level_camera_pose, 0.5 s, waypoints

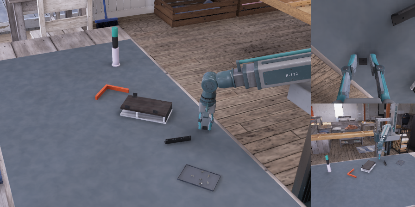R 246 1071 1508, -1 100 0, -99 -1 14, 30. Base. Camera 1097, 1 54 84, 100 -2 0
R561768627499600500401499514030 B500500500

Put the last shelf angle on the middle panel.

R562771627499600500401499514019
